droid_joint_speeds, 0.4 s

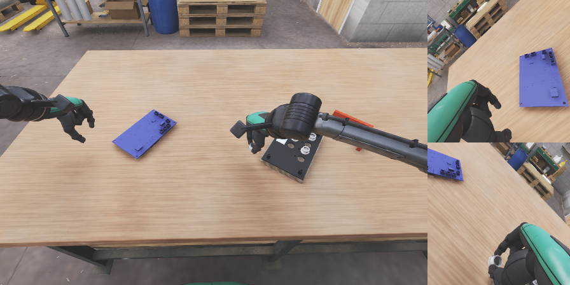R joints 63 53 -70 121 38 -71 56, 488 -119 91, 0 0 -100, 98 21 0, 7, tips 15 31 124, 15 62 125, 7 44 65, -10 42 57, -22 42 52. L joints 59 78 -60 109 62 -52 32, 529 340 114, 0 -1 -100, -100 9 0, 24, tips 15 -20 125, 15 -74 125, 6 -43 74, -10 -40 66, -21 -39 60. Torso joints 230. Base. Head -1 42. Camera 144 -2 516, 64 -2 -77, -2 -100 0

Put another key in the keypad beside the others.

[-0.04, 0.40, 0.07, -0.26, 0.25, 0.40, -0.24, 1.00, 0.000, 0.000, 0.000, 0.000, 0.000, 0.000, 0.000, 0.000, 0.000, 0.000, 0.000, 0.000, 0.000, 0.000, 0.000, 0.00, 0.00, 0.00, -0.01, 0.00, 0.00, 0.00, 0.75, 0.000, 0.000, 0.000, 0.000, 0.000, 0.000, 0.000, 0.000, 0.000, 0.000, 0.000, 0.000, 0.000, 0.000, 0.000, 0.002, 0.000, 0.000, 0.000, 0.00, 0.00]
